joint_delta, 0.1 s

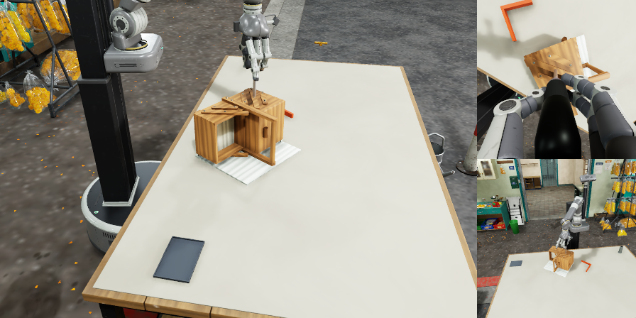R joints 19 29 -23 84 -13 82 -1, 544 -351 314, 0 -3 -100, 41 -91 2, 17, tips 0 -23 175, 30 16 177, 0 18 177, -30 95 176. Torso joints 744. Base. Camera 486 -1762 855, 1 84 -55, 100 -1 0

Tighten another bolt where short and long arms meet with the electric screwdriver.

R500504500500499501500485t500522491i500482492m500485494r500500500 B500500500
